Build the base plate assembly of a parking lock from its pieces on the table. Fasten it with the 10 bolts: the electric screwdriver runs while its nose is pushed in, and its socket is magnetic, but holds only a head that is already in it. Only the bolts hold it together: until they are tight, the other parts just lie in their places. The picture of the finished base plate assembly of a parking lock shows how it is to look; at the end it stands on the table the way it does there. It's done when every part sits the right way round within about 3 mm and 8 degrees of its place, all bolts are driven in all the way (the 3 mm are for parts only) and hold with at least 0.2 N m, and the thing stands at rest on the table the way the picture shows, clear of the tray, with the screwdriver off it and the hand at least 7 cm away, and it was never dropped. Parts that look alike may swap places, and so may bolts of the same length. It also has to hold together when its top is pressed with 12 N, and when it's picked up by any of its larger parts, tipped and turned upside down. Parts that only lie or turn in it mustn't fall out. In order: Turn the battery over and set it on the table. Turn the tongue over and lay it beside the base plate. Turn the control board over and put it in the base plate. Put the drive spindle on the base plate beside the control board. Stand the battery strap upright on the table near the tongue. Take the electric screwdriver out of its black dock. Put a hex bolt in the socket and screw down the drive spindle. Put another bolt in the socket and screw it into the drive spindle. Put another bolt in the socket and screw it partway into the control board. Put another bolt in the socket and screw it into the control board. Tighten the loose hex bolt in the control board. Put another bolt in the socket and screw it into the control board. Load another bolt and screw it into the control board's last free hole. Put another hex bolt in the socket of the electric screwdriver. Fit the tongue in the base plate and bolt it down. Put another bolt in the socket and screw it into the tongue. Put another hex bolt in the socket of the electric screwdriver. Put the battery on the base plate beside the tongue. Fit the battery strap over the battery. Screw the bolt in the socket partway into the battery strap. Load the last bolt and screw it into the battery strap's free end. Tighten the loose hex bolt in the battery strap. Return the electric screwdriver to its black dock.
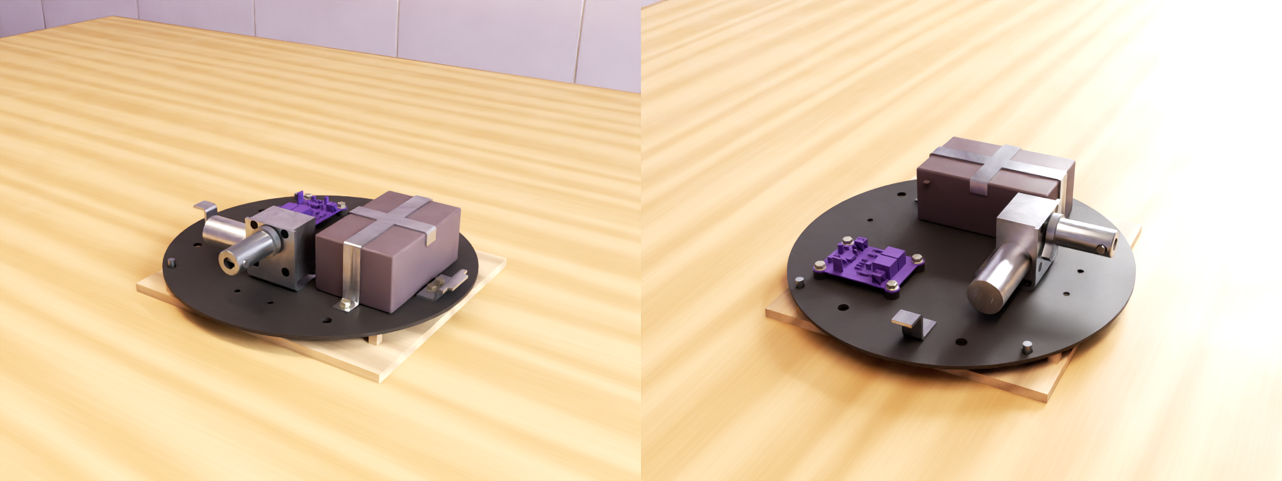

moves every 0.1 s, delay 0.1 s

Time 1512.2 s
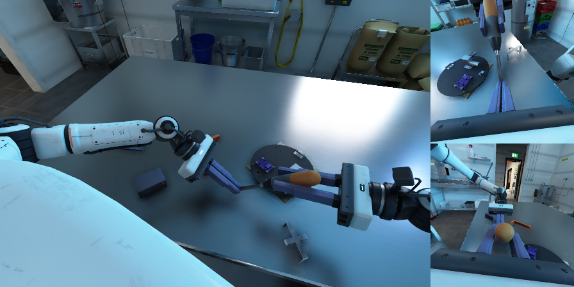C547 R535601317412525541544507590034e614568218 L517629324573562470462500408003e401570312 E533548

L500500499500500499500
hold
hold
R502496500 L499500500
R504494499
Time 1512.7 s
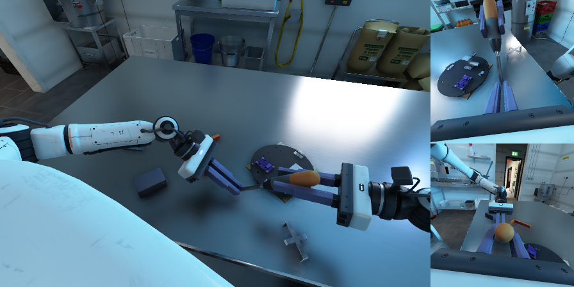C547 R535601316413527541544507590034e614568218 L517629323573561470462500408010e401569312 E533547

R508490497 L496499502
R510485494500500499500 L493496503
R514481489498501495500 L488492504501500501500
R518481483495501490500 L484490505502501502540
R523480476492501485500 L477490505505503505540
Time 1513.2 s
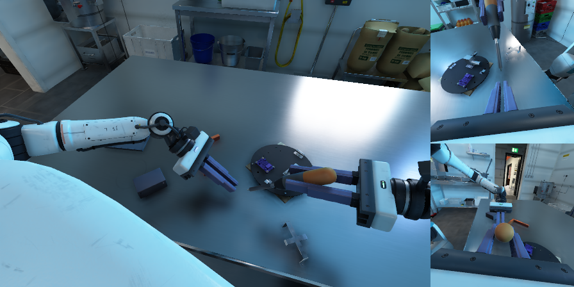C547 R541594313415532541545506589034e617562214 L513626325572562470462501408009e399567311 E533548

R527481469490502480500 L470492504509506508540
R530482466489502477500 L462496505513509511540
R532482465488502475500 L455499506516511514540
R532484467489502476500 L450501506516512516540
R530487470490502479500 L447501506516513517536
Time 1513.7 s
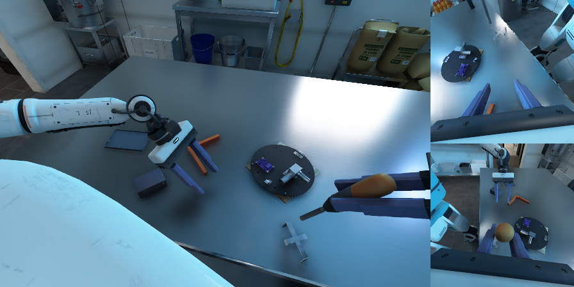C547 R557584295439572534551503586034e625535203 L492624328554581477447512416079e391553310 E533548

R524490476492502484500 L446500506515514518500
R517493484494502489500 L446498505513514518500
R509497491497501494500 L447498505512515518500
L450499505511515518500
L458501504509512516500
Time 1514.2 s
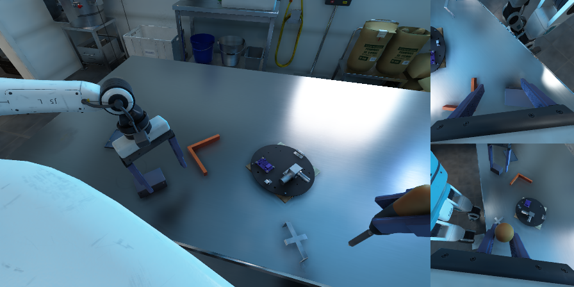C547 R567580285458587527554500584034e624525198 L462624331519598492422510438104e384539305 E533548

R500499500 L467505503506510513500
L478507503504507509500
R500499500499500500500 L489508502502503505500
L496506501
hold
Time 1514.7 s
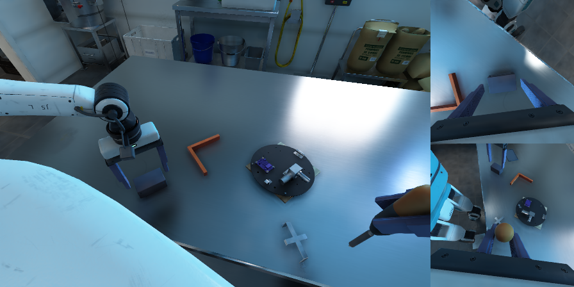C547 R567580285458587527554501584034e624525198 L449627332500600500414500449104e382536304 E533547

L500500500
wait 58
L500503501
L500507502
L500512502
L500516502
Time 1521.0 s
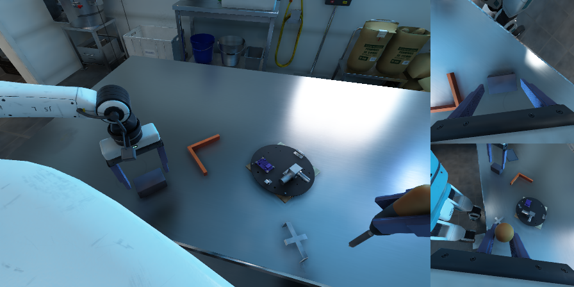C547 R567580285458587527554501584034e624525198 L449629333500600499414500449104e383537304 E533547

L500517501
L500515500
L500510500
L500505500
L500502500
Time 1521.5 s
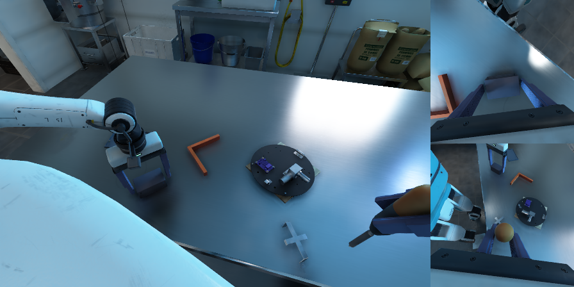C547 R567580285458587527554501584034e624525198 L449637333500600499414500449104e384541306 E533548

L500501500
L500500500500501500460
L500500500500501500460
L500500500500500500460
hold
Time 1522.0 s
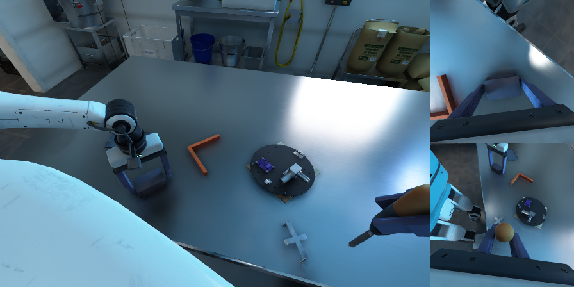C547 R567580285458587527554501584034e624525198 L449637333500600499414500450104e384541306 E533548

L500500500500500500460
L501500500500500500490
L501500500500500500490
L501500500500500500490
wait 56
L500499500
L500496500
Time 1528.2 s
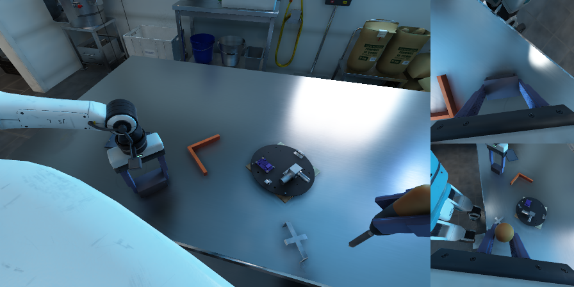C547 R567580285458587527554501584034e624525198 L449637333500600499414500450086e384542306 E533548

L500491500
L501483501
L501477501
L500473501
L500472500
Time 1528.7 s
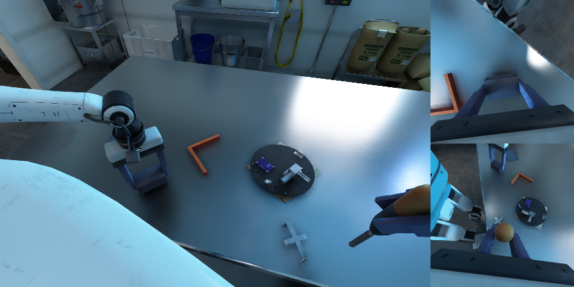C547 R567580285458587527554501584034e624525198 L449631333500600499414500450086e383539305 E533547

L500472500
L500476500
L500483500
L499489500
hold
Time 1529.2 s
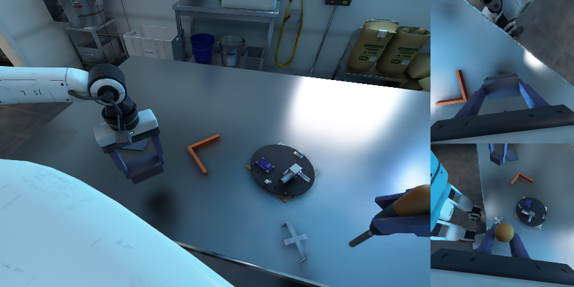C547 R567580285458587527554501584034e624525198 L449617333500600499414500450086e382533303 E533547

L500498500
hold
hold
L500500500
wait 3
R501499499 L501499500 B500500496
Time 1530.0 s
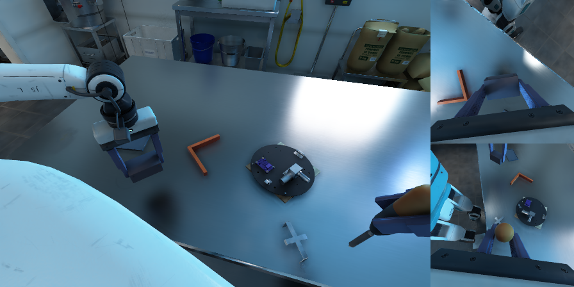C547 R567580285458587527554501584034e624525198 L449616333500600499414500450086e382533303 E533548

R504499496500501500500 L506499502500501500500 B500500483
R509499490500503500500 L515499505500503500500 B500500465
R514499484501506500500 L524499507500506500500 B500500451
R514499482501506500500 L525499506501506500500 B500500444
R509499487500504500500 L518499504501504500500 B500500447
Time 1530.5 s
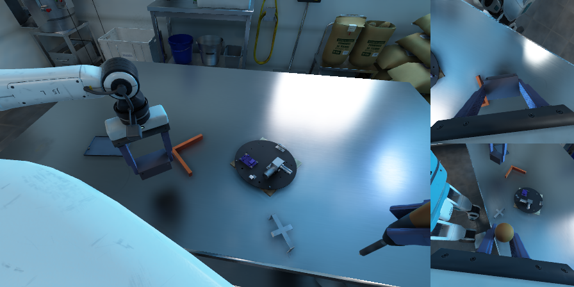C547 R571580280460587530559500580034e625526194 L457616336500600499411500455086e383541305 E533548

R502499496499501500500 L505500501e504502504 B500500457
R495499506499498500500 L491500499500498500500 B500500474
R489499514500495500500 L479499495500495499500
R485499517500494499500 L474500492500494499500
R488499514500495499500 L478500493500495500500
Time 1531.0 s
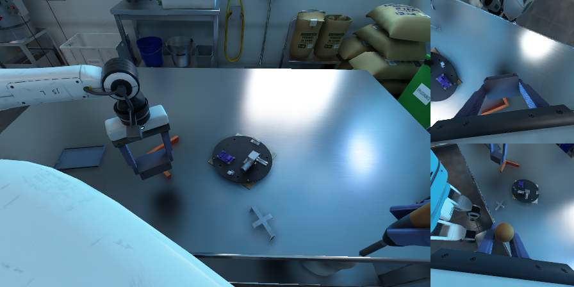C547 R570580282459587528557500582034e624526191 L454616335500600500412500453086e386541308 E533548

R494499508e499495511 L488499496
L497499498500499500500
L499499499
hold
R499499500500499500500
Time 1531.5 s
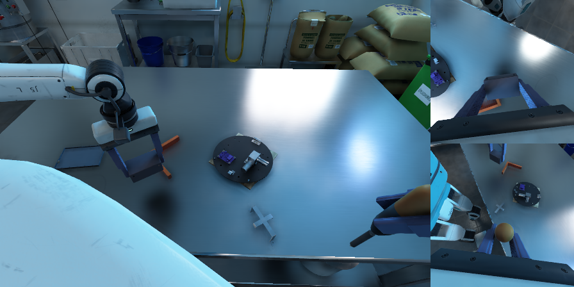C547 R567580285459587527555500584034e624524198 L449616334500600500414500450086e382533303 E533547

hold
hold
hold
hold
hold
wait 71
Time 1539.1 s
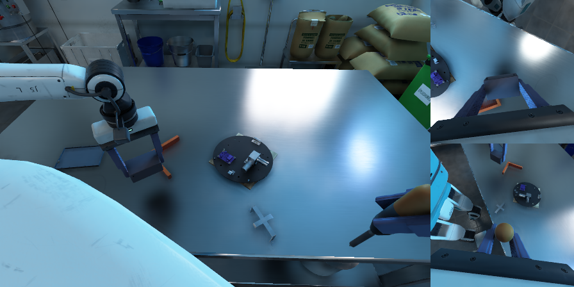C547 R567580285458587527554500584034e624524198 L449616334500600500414500450086e382533303 E533548

hold
hold
hold
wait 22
L503499501500501500500
L507498502500503500500
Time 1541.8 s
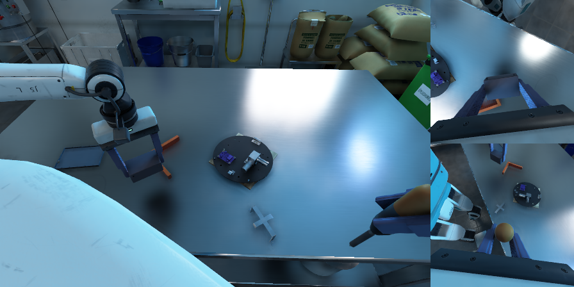C547 R567580285458587527554500584034e624524198 L450616334500600500413500450086e382534303 E533548

L515498506500506500500
L523498510500509500500
L529499512500512500500
L533499514500515500500
L536499516501516500500
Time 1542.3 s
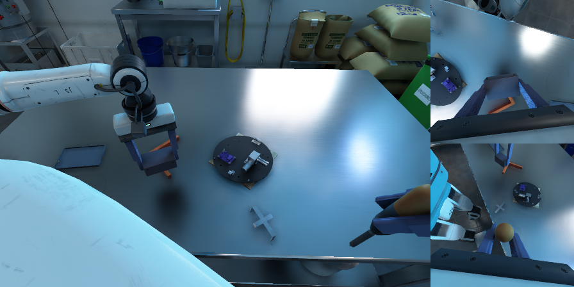C547 R567580285458587527554500584034e624524198 L461615338500600499406500465086e389545310 E533548

L537499518501515500500
L537500518500515500500
L537501517500515499500
L536501515501515499500
L536499514501515500500
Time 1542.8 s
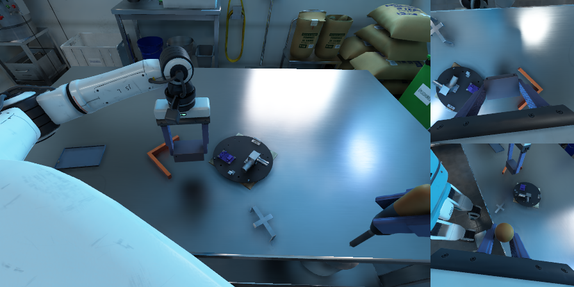C547 R567580285458587527554500584034e624524198 L481616348500600499400500495086e410560323 E533548

L536498513501515500500
L535498513501515499500
L535499514500515499500
L536499516500515500500
L537498516501516500500
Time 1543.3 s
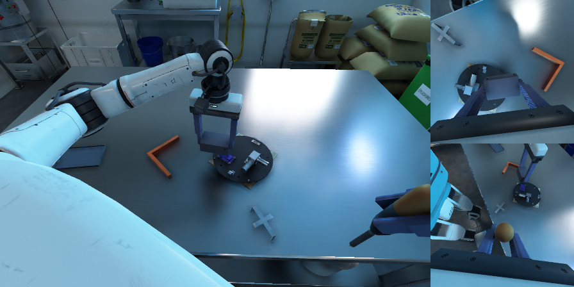C547 R567580285458587527554500584034e624524198 L501615356499600499403499524086e431563330 E533547

L536498516501516499500
L535500517501515499500
L536501518501515499500
L535502517501514499500
L531503514501512499500
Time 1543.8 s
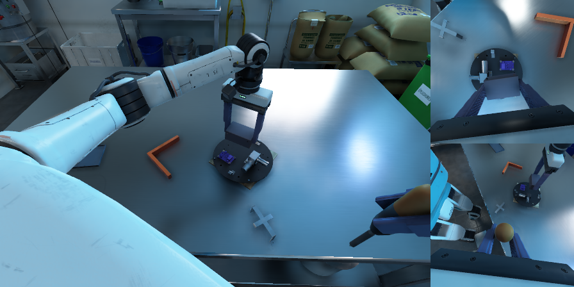C547 R567580285458587527554500584034e624524198 L521616366499600499415499552086e453559332 E533548

L524508510501509499500
L517515507501506500500
L509520505500504500500
L503521502
L500517500
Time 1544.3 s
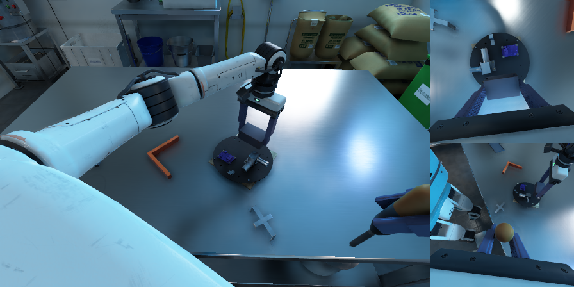C547 R567580285458587527554500584034e624524198 L530625370499600499423499563086e469557329 E533547

L499511499
L499506499
hold
hold
hold
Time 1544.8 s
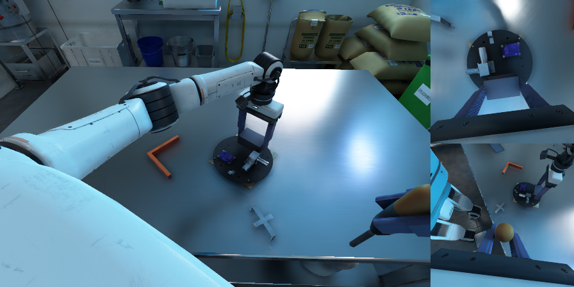C547 R567580285458587527554500584034e624524198 L530628370499600500423499563086e469559329 E533548

hold
hold
hold
hold
hold
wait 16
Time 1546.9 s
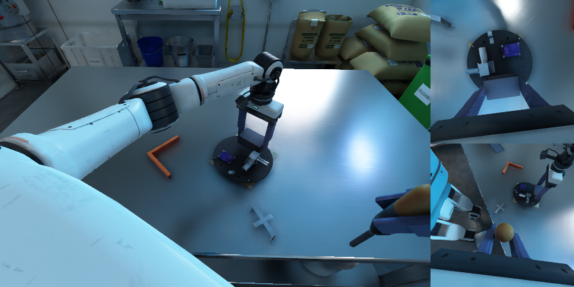C547 R567580285458587527554500584034e624524198 L530628370499600500423499563086e469559329 E533547

hold
hold
hold
hold
hold
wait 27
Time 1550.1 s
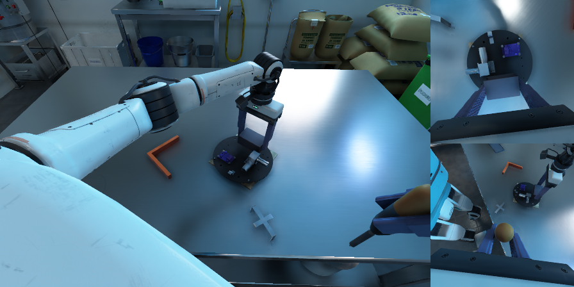C547 R567580285458587527554500584034e624524198 L530628370499600500423499563086e469559329 E533548

hold
hold
hold
hold
hold
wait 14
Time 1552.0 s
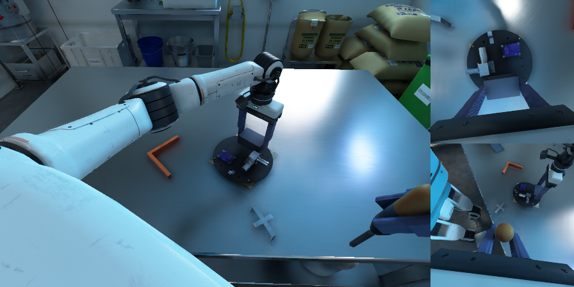C547 R567580285458587527554500584034e624524198 L530628370499600500423499563086e469559329 E533548

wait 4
L500500500
L500501500
L500504500
L501506500
L501507500500499499500
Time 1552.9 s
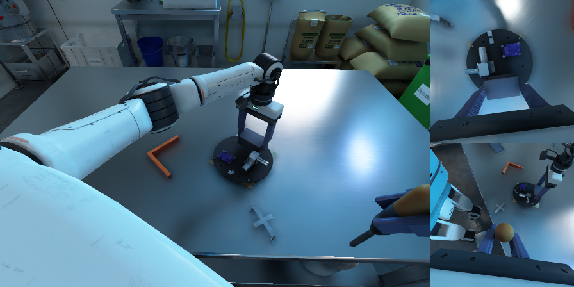C547 R567580285458587527554500584034e624524198 L530629370499600500423499563086e469559329 E533548

L500506500
L499505501
L500505500
L500504499
L500502500
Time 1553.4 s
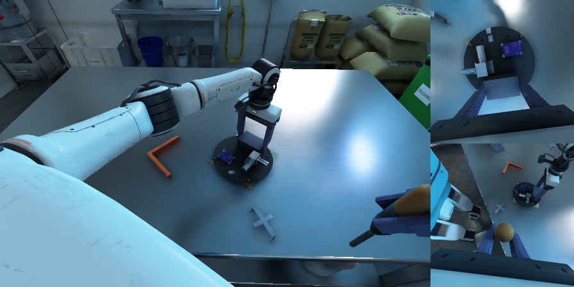C547 R567580285458587527554500584034e624524198 L530633370500600499422500563086e469560328 E533547

L499501500
hold
hold
hold
L500501500
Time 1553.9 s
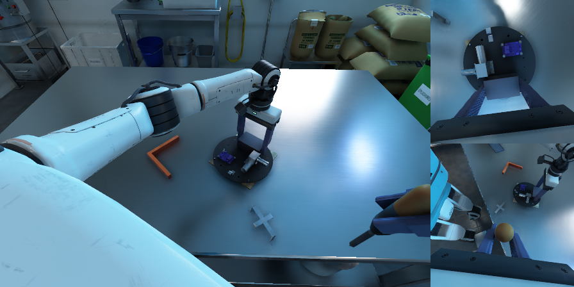C547 R567580285458587527554500584034e624524198 L530633370499600500422500563086e469561328 E533548

hold
hold
hold
hold
hold
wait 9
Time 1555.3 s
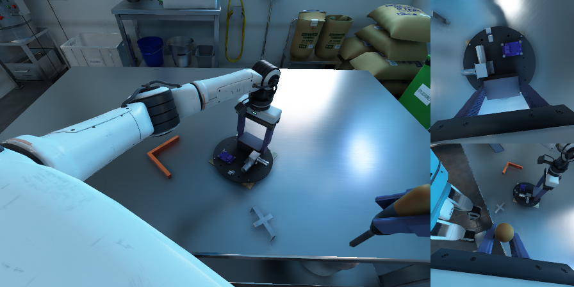C547 R567580285458587527554500584034e624524198 L530633370499600500422500563086e469561328 E533548

hold
hold
hold
hold
hold
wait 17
